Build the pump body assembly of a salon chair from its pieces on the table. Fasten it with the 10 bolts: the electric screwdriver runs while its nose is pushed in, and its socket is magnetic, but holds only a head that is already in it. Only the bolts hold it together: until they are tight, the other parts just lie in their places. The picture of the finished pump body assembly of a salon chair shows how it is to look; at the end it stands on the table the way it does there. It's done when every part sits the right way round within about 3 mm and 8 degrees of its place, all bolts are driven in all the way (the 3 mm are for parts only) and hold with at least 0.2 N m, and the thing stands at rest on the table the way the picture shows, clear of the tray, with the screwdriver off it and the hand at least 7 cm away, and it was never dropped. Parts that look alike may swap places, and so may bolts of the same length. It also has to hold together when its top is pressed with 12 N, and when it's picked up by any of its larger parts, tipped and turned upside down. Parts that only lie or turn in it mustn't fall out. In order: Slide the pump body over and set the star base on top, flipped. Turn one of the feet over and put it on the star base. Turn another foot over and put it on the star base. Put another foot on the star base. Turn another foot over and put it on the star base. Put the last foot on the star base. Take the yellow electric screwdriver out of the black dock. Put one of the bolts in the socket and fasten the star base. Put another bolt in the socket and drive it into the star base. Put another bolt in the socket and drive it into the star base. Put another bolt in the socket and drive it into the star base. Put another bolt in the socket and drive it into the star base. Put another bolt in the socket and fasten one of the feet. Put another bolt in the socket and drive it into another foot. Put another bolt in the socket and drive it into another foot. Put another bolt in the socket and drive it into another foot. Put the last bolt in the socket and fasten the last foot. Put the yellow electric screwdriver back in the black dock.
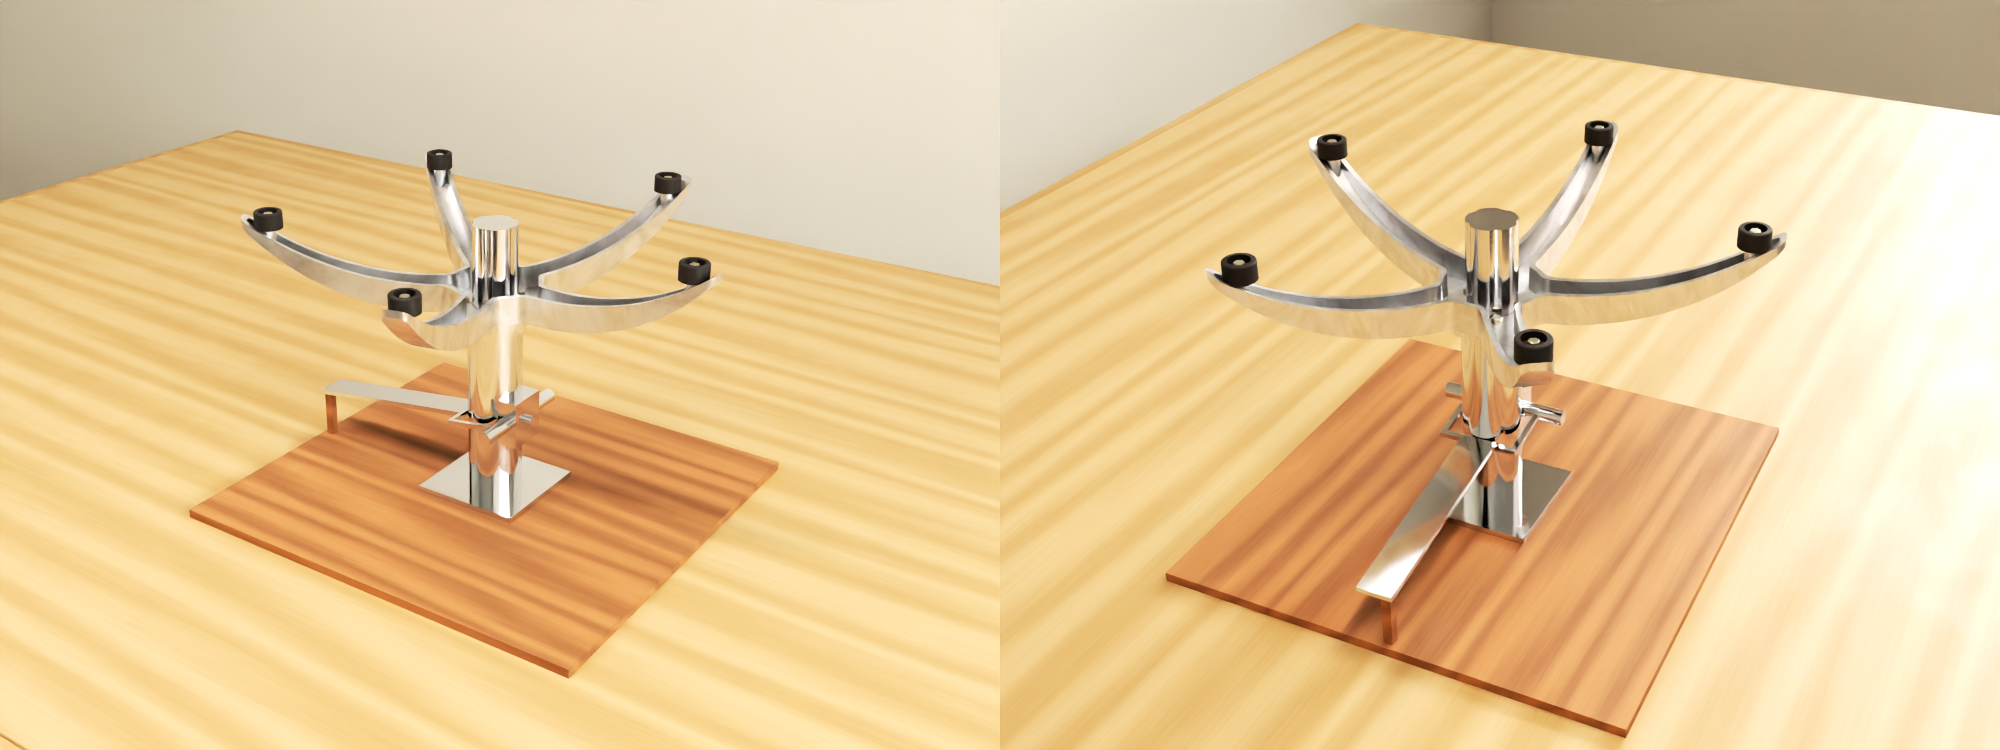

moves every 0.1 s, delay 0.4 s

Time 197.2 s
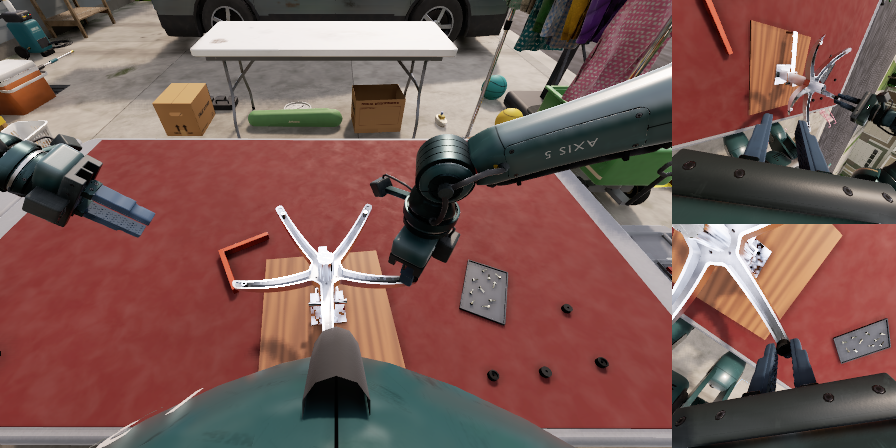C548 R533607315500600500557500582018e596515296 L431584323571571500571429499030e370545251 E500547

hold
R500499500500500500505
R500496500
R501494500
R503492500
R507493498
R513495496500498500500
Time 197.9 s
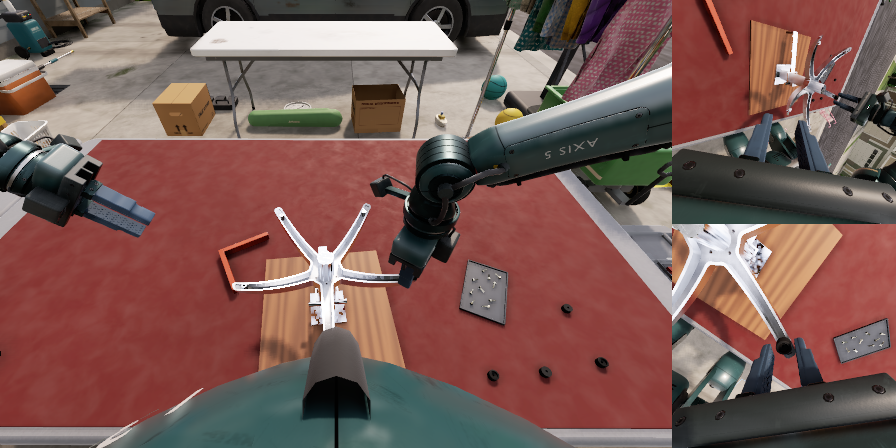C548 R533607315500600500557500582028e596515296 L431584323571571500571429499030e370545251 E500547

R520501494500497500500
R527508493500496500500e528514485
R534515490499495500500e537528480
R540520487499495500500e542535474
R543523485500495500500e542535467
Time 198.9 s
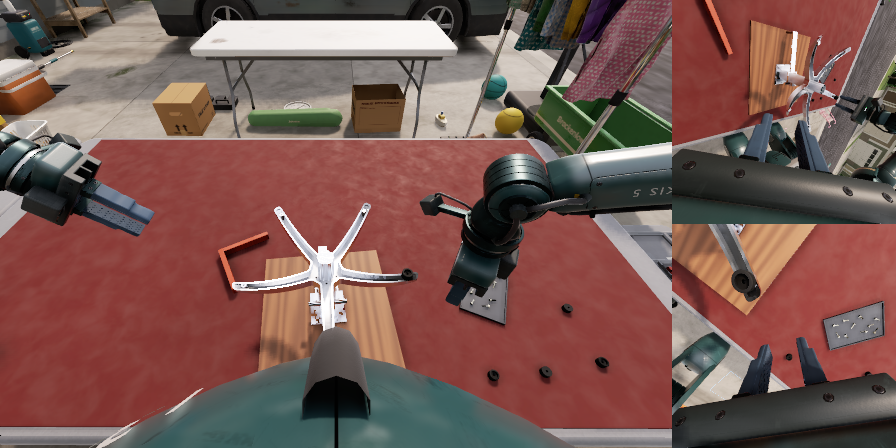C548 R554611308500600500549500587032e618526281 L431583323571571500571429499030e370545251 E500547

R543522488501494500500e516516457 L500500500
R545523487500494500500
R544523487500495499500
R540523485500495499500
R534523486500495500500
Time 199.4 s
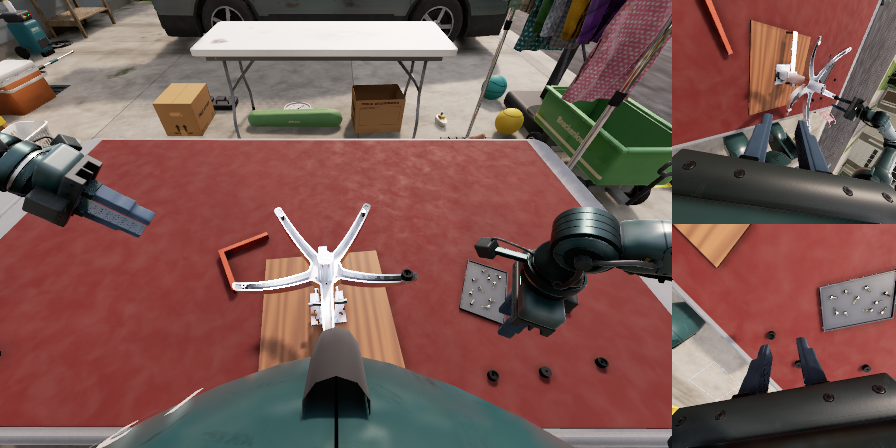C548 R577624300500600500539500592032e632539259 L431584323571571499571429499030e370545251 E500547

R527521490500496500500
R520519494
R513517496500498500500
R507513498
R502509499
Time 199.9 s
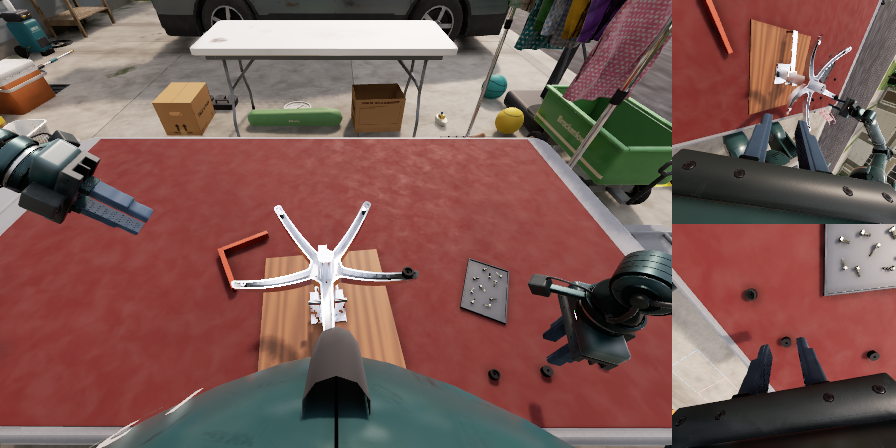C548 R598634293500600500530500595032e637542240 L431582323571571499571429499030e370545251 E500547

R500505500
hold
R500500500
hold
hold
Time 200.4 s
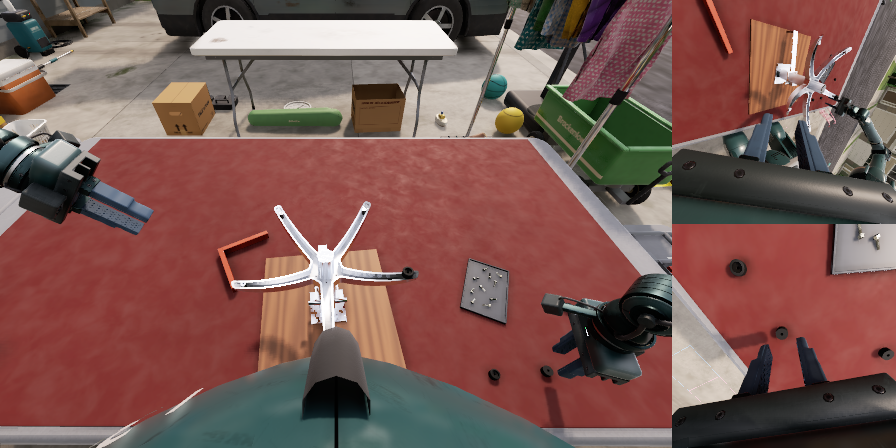C548 R605642291500600500527500596032e637543239 L431582323571571499571429499030e370545251 E500547

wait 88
R500502500
R499505500
R499510499
R499513499
R499514499
R500514500
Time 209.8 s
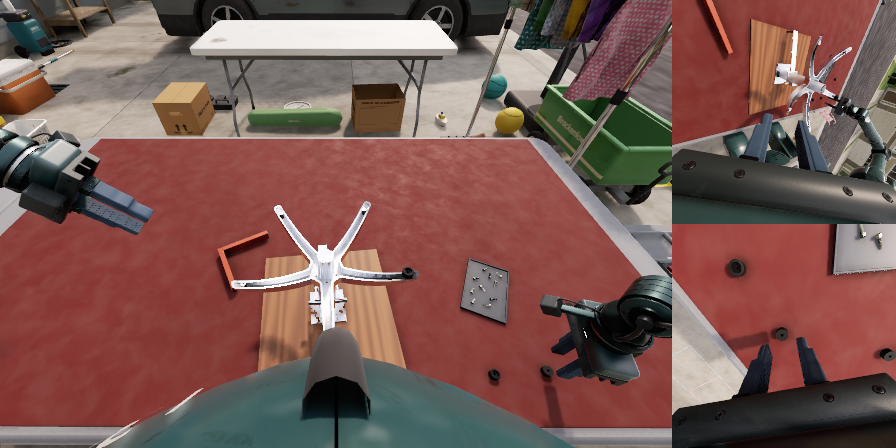C548 R605643291500600500527500596032e637543240 L431582323571571499571429499030e370545251 E500547

R500513500e499506506
R500512499
R500508500
R500505500
R500503500
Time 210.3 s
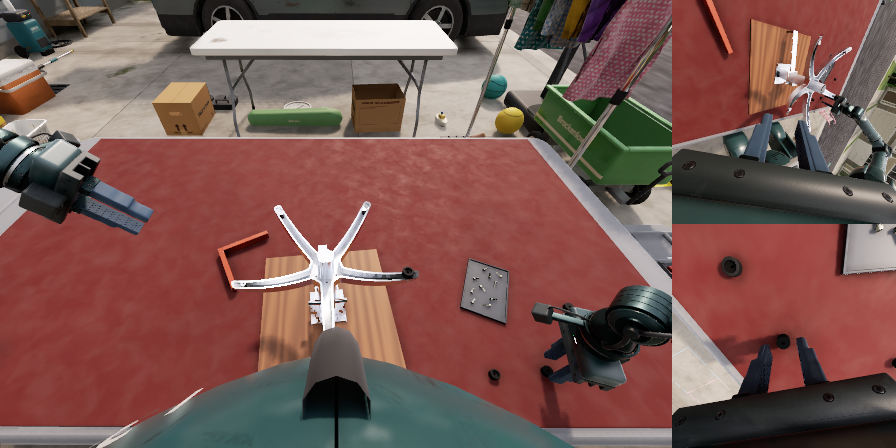C548 R604650290500600500527500596032e636544245 L431582323571571499571429499030e370545251 E500547

hold
hold
hold
hold
hold
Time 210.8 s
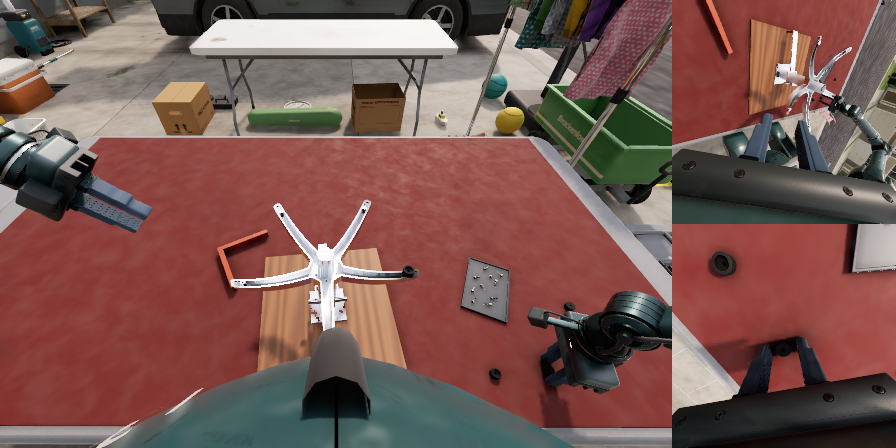C548 R604652290500600500527500596032e636545247 L431581323571571499571429499030e370545251 E500547

hold
R500501500
hold
R500502500
R500502500e500503499
R500502500
R500502499
R500502500
R500500500
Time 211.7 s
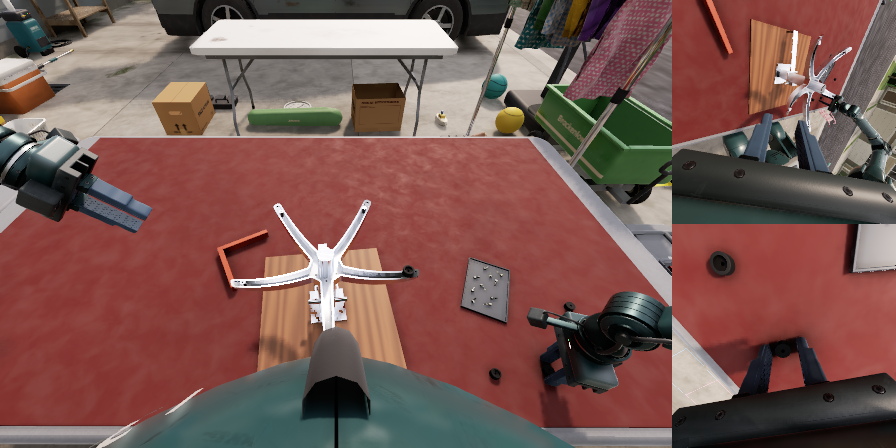C548 R604653290500600500527500596032e636545247 L431581323571571499571429499030e370545251 E500547

hold
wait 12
R500500500500500500496 L502499500500500499500
R499499499 L507499500500500497500
R499498499 L515498501500500494500
R499497500 L523498500500500491500
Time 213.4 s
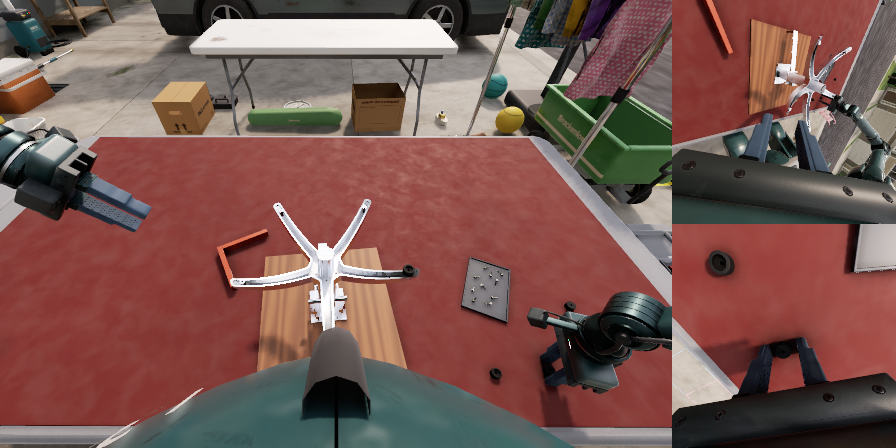C548 R604653290500600500527500596032e636545247 L431581323571571499571429499030e370545251 E500547

R499497500 L531497500500500488500
Re501503495 L539496501500500484500
R500499499 L545494502500500481500e504510511
Re500502497 L547492502500500480500
R500499500500500500486 L547490502500500480500
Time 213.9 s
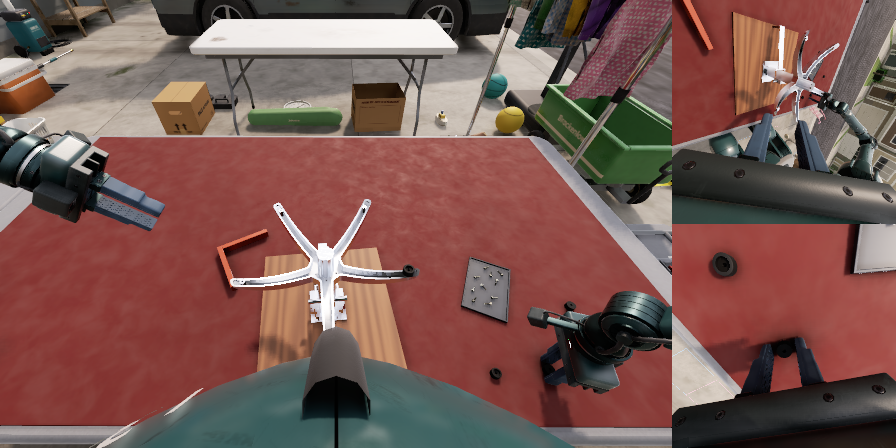C548 R604652290500600500527500596028e636545246 L438580323578563499563422499030e370546252 E500547

L548490501500500479500
L547489502500499480500
L546491502500499481500
L543493503500500483500
L538496502500500487500
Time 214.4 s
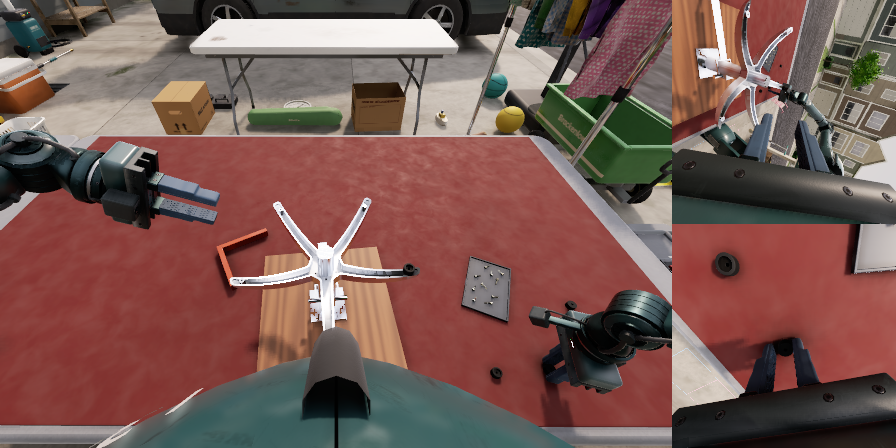C548 R604651290500600500527500596018e636545245 L462575323594533498533406500030e373551258 E500547

R500499500 L531497502500500491500
R499497500 L524498501500500494500
R498494500 L517499501
R496489501500500501500 L511499500500499499500
R492484502500500504500 L506499500
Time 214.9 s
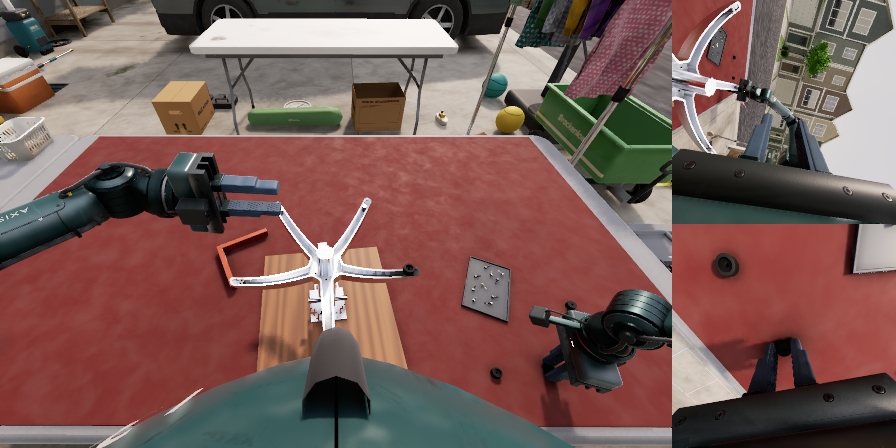C548 R604651290500600500527500596018e636545245 L485571324600504498504400500030e380563268 E500547

R486480505500499507500
R477476508500498510500
R468472511500497514500
R461469513501497517500
R459469514501497518500
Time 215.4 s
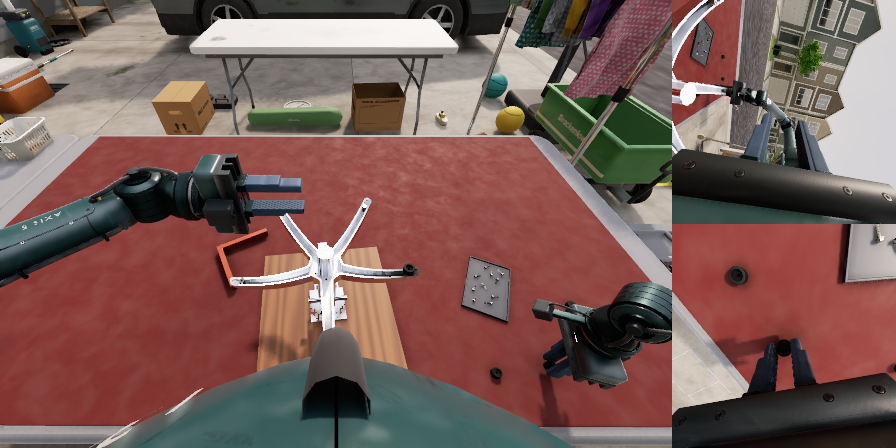C548 R601645291496600500527501596018e637544242 L491571324600500499500400500030e384567272 E500547

R458469514501497519500
R458468513501497520500
R458466513502497520500
R458464514502498520500
R458464515502498520500
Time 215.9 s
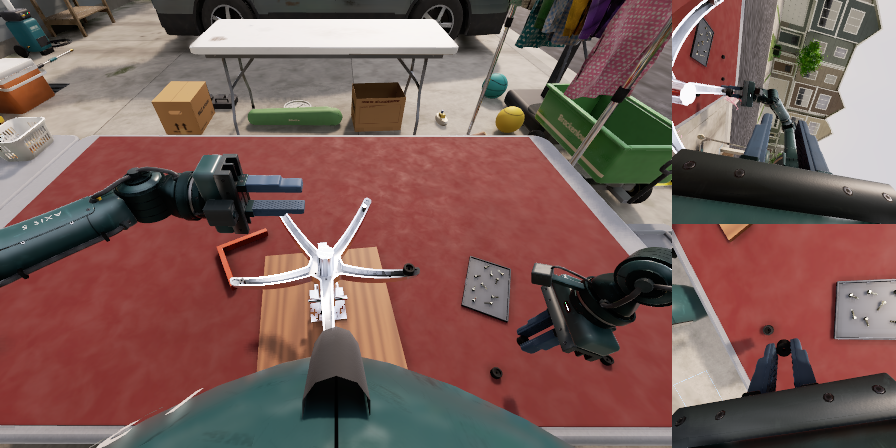C548 R583630297469595500521506598018e637543241 L491571324600500499500400500030e384567272 E500547

R457464514502497520500
R458464514502497520500
R459465514502498520500
R459464515503498520500e495498520
R460464514503498520500
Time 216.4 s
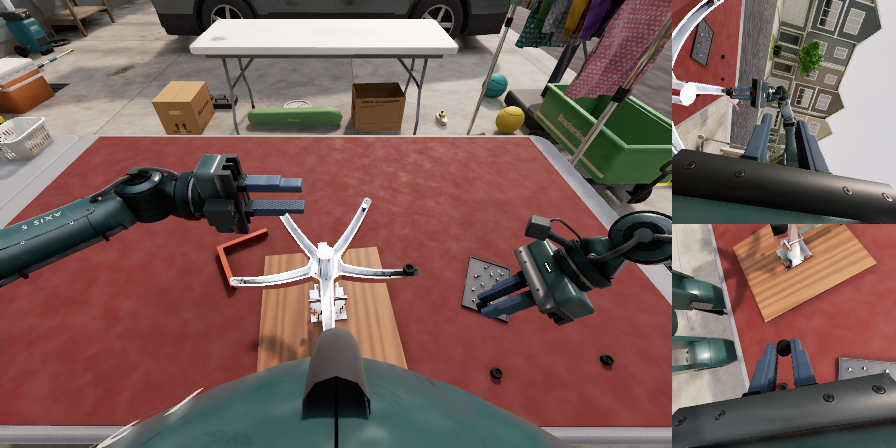C548 R561611304438578501513509599018e636542246 L491571324600500499500400500030e384567272 E500547

R460465514503499519500
R460468514503499519500
R459469514503499520500
R459471515503499520500
R459475515503499519500
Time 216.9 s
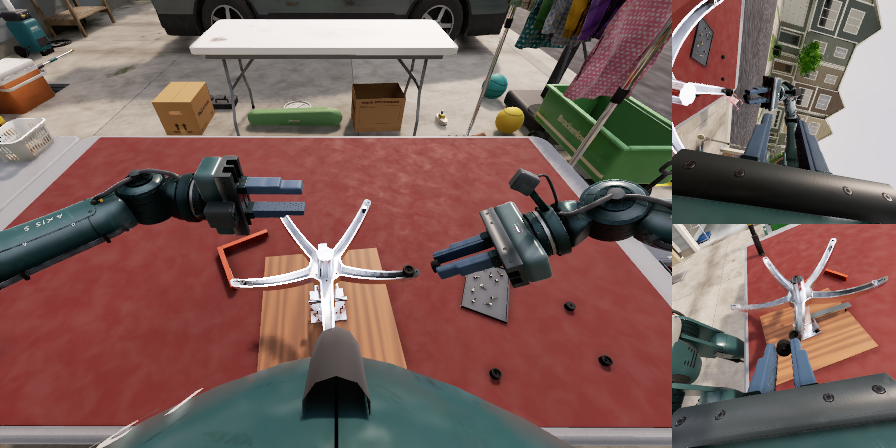C548 R539593312414552501506508600018e634543256 L491572324600500499500400500030e384568272 E500547

R457478514503499518500
R458483512503500516500e479524527
R462487510502501513500
R469491507501501510500
R476494505501500507500
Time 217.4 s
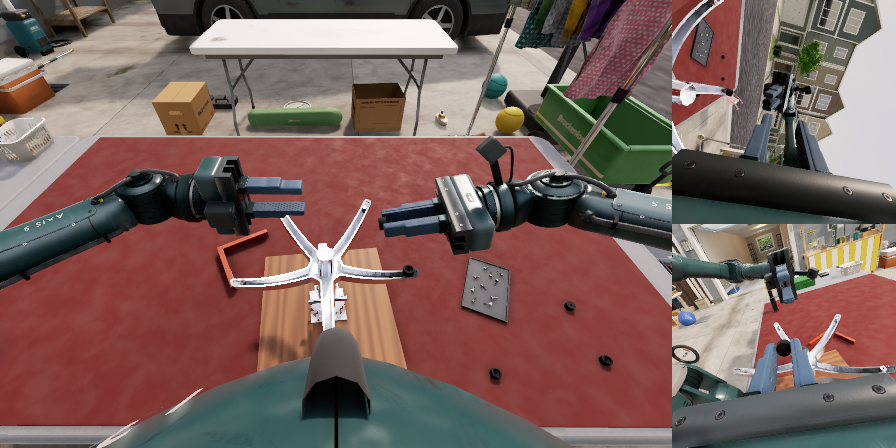C548 R518578320402519501501503600018e627550269 L491572324600500499500400500030e384568272 E500547

R482497503
R489499502
R494499500
hold
R499500499
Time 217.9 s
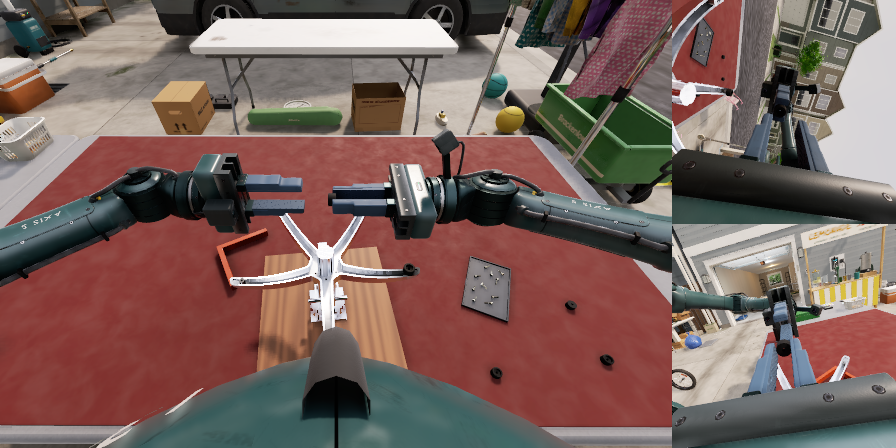C548 R501572324400500501501500600018e617560280 L491571324600500499500400500030e384567272 E500547

hold
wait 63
L502500500
L504501499
L508502500
L512503501500500500496
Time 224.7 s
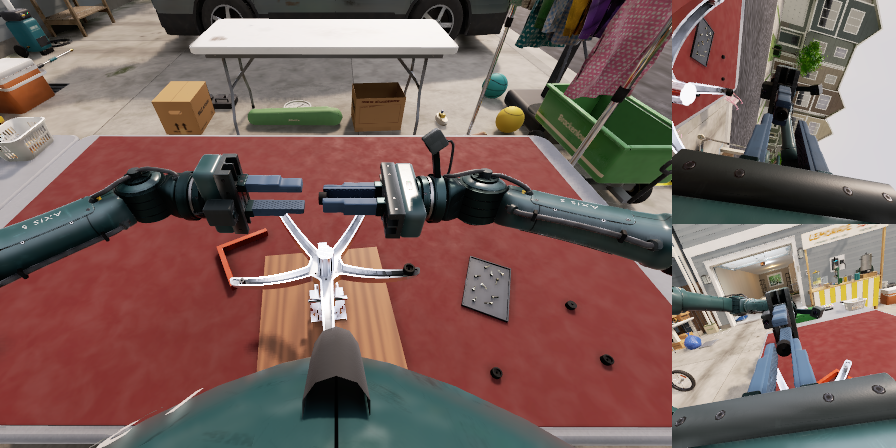C548 R498571324400500501501500600018e615561282 L491571324600500499500400500030e384567272 E500547

L513502501
L511501500
L507500500
L504500500
hold
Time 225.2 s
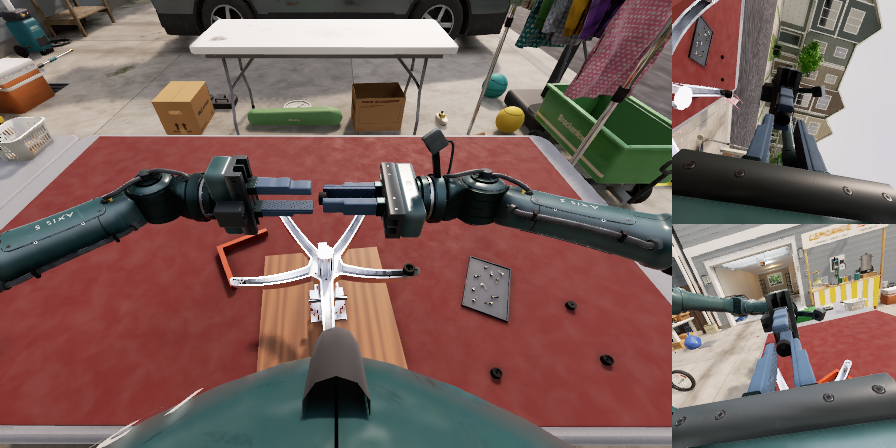C548 R498571324400500501501500600018e615561282 L495572325600500499500400500026e385568273 E500547

hold
L500500500500500500488
hold
hold
hold
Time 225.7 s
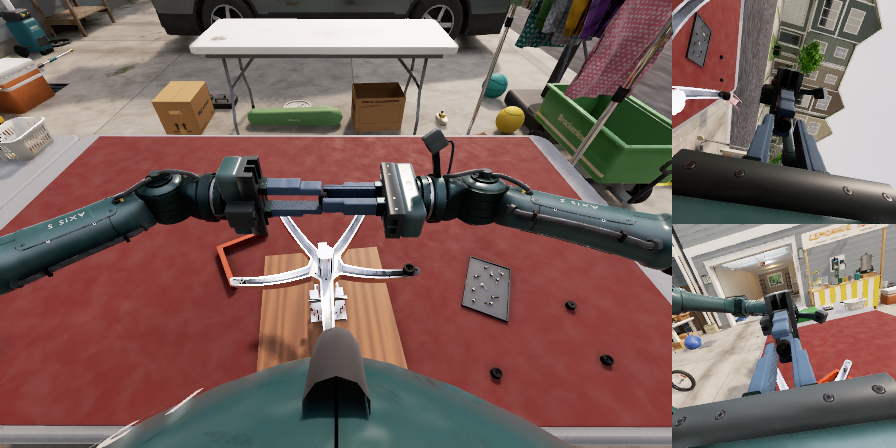C548 R498571324400500501501500600018e615561282 L498572325600500499500400500026e387569275 E500547

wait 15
R500500500500500500514
R500500500500500500512
hold
hold
hold
hold
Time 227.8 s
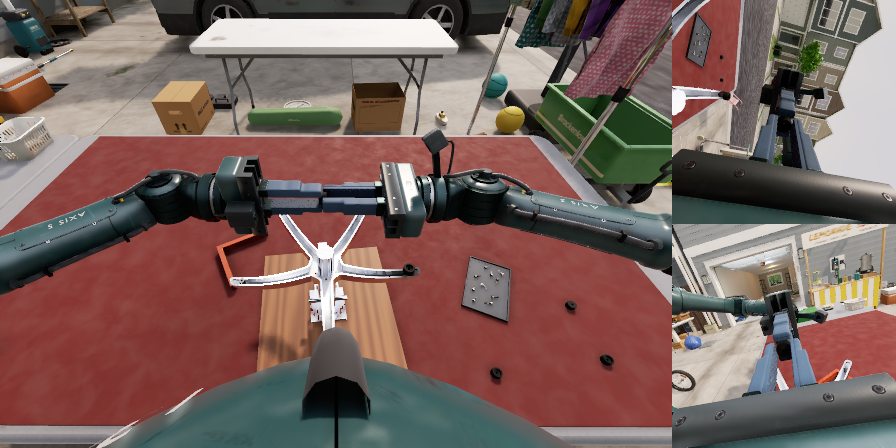C548 R498571324400500501501500600021e615561282 L498572325600500499500400500018e387569275 E500547

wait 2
R501500500500500500505 L499500500
R503500500 L497500500e498496498
R507500499 L493501499501500501500
R512500499500500499497 L489503498502501504500
R517501497500500497500 L486506496505502509500
R525501493499500494500 L481508494508502515500
R531504489498500489500 L478512491511503522500
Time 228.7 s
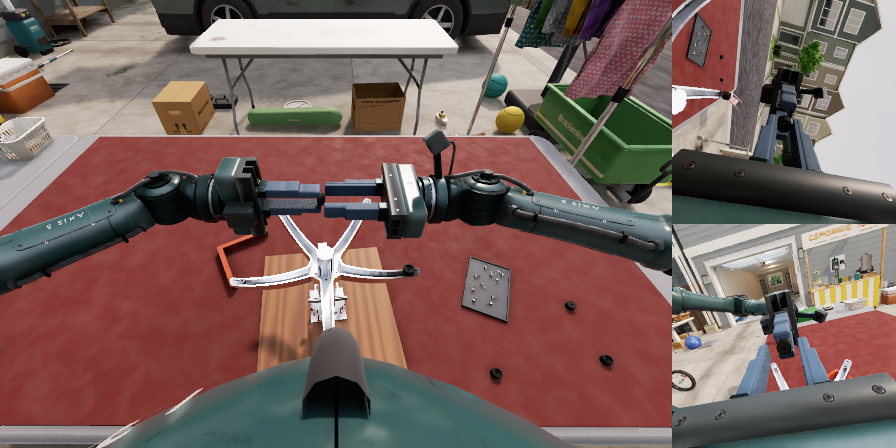C548 R499572324400500501501500600035e615562282 L497572324600500499500400500018e387569275 E500547

R536507486497501485500 L477515489515505528500
R538513483497501481500 L477517488517508532500
R541519481496501478500 L475519487516510535500
R541524480496501476500 L472519487516511537500
R540532480496501476500e512479475 L470519488515513537500
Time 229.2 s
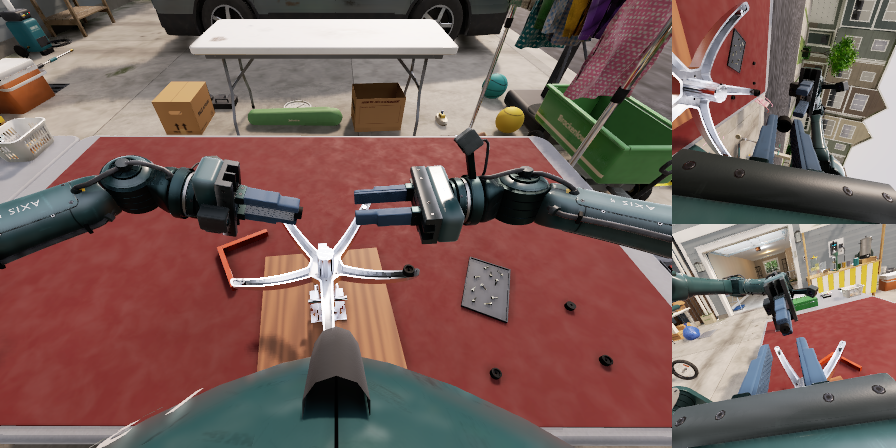C548 R511573321401512501502502600032e622555275 L488577321596526497526404486018e381560272 E500547

R538538481496501476500 L470518488513515537500
R538542482496502475500 L471518488511517537500
R538543482497502475500 L472517488508518535500
R538540482497502475500 L475516490506516531500
R539540482497503475500 L480515492504514526500
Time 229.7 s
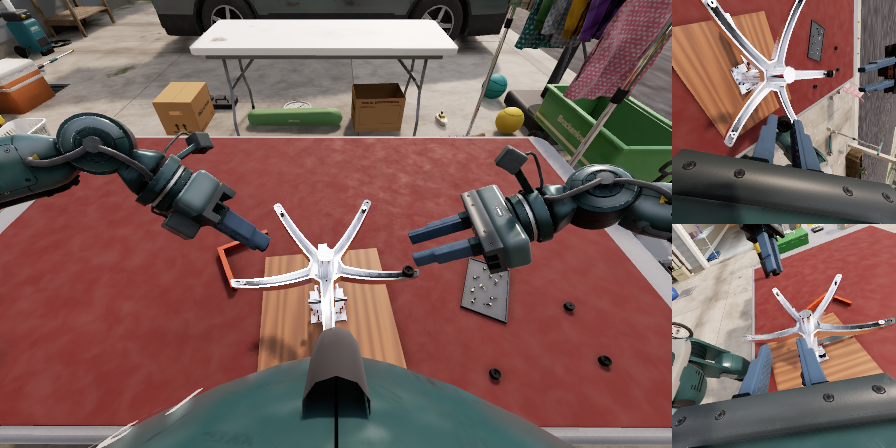C548 R532587310413550502506507600032e632542261 L474588315561579497568445452018e379546273 E500547

R539540482497503476500 L486513494502511520500
R539541481498503475500 L490510496501507513500
R538541481498503475500 L495508497501504507500
R537539483499504476500 L498505498
R535538486499504477500 L500503499
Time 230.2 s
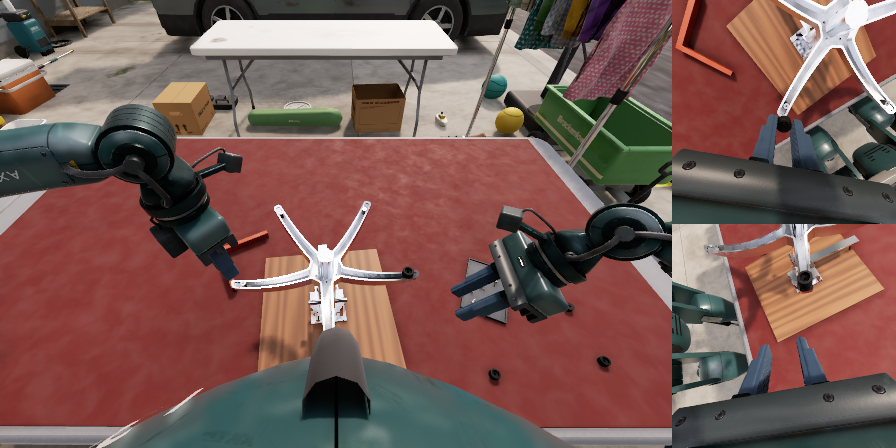C548 R552609301443582501515509598032e635540252 L461597310510600499569493428018e385540282 E500547

R533537488499503479500e498511508
R528533491499502483500 Le501497500
R521526493500502487500
R514519495500501491500
R507514497500501495500
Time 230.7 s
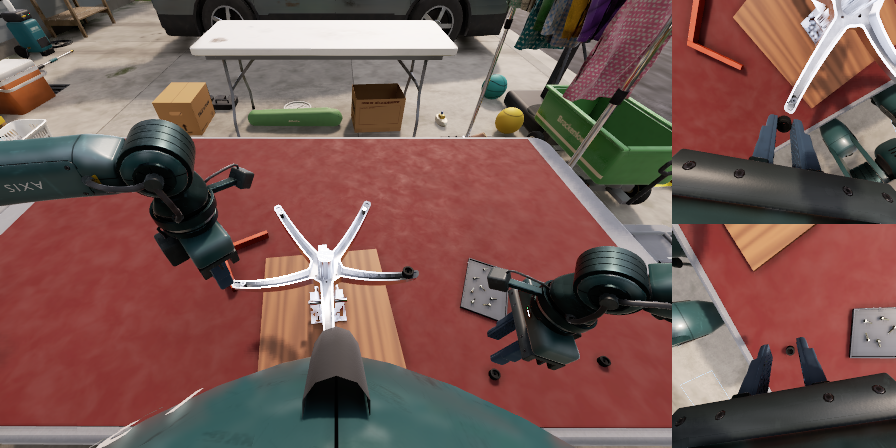C548 R571630292483598500524504597032e635543250 L459599309500600500565500424018e388540285 E500547

R503509499
R501506500
hold
hold
hold
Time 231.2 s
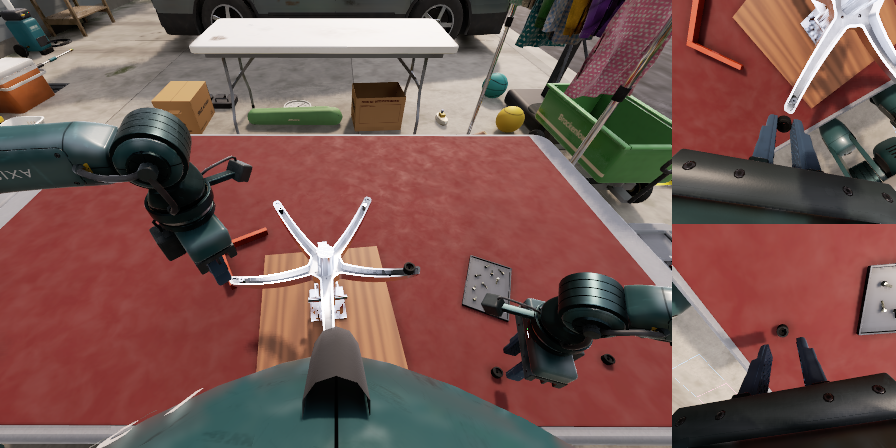C548 R580639289500600500527500596032e634545254 L459597309500600500565500424018e388536285 E500547

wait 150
R500500500500500500496
R500502500 L501500501
R499505500 L503501501
R498510499e498507505 L506502502499500501500
R496514499 L508503503e508501509
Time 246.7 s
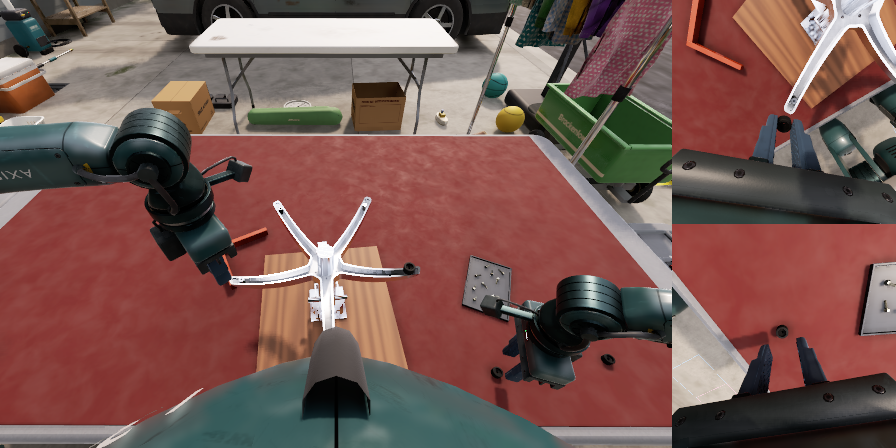C548 R580640289500600500527500596032e634545255 L459597309500600500565500424018e388536285 E500547

R496515500e496509508 L509503504
R497514499 L509504504
R499513498 L507508501499500500500
R500509501 L505506502
R500507501 L502506501
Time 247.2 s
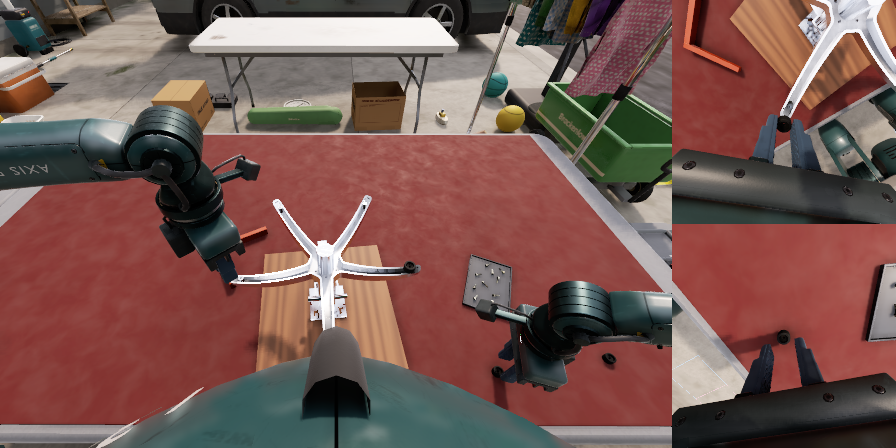C548 R578644289500600500527500596028e633547257 L461597310499600499565500424018e390537287 E500547

R500504501 L500505501
L500504500
R500500500500500500486 L500503500
L500502500
L500501500
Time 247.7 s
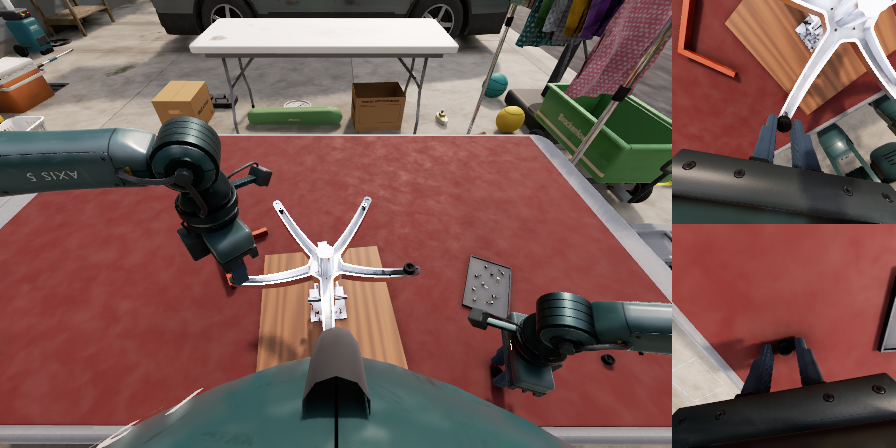C548 R578650289500600500527500596028e632550260 L464600311499600498565499424018e393538290 E500547

hold
L500500500500500500515
L500500500500500500509
hold
hold
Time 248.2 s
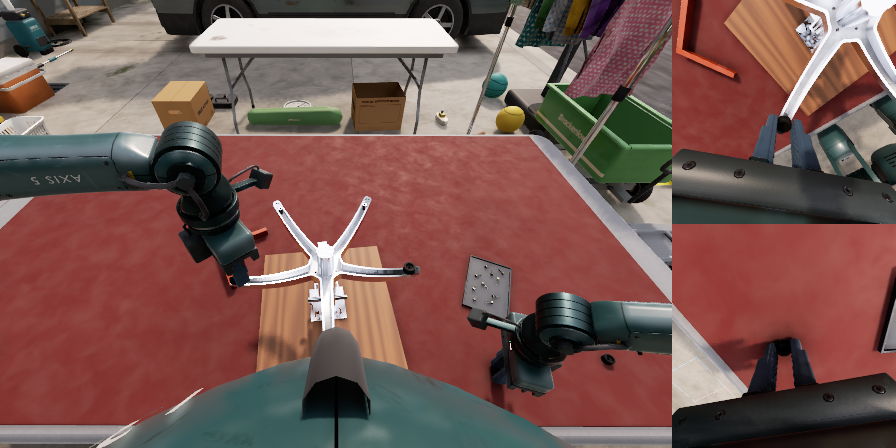C548 R578650289500600500527500596017e631550260 L464602311500600498565499424018e393539290 E500547

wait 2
L500500500500500500503
R500498500 L500498500
R500496500 L500495500
R499491503500499500500 L498491500500499499500
R496486507500497500500 L496489501500498498500
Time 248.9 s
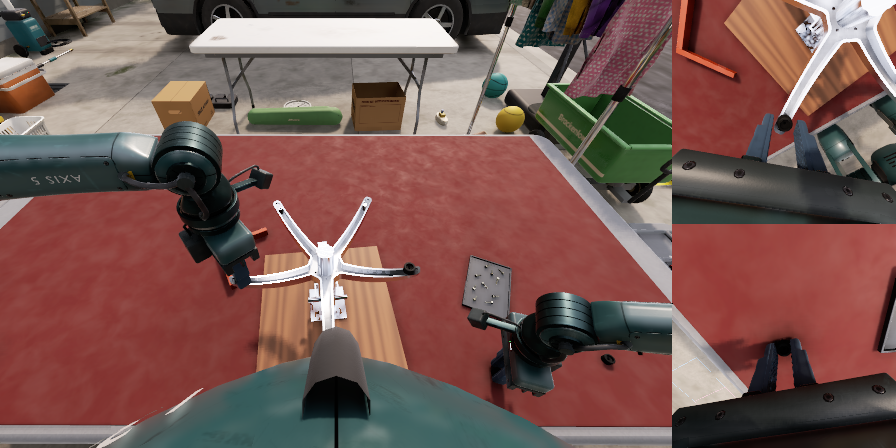C548 R578650289500600500527500596017e631550260 L464602311500600498565499424027e393539290 E500547

R492480513500495500500 L492486503500495495500
R489475519500493500500 L487483505499491492500
R486471526500491500500 L480482506497485487500
R483468531500490500500 L473482508496481482500
R480469533500489499500 L467483510494477478500
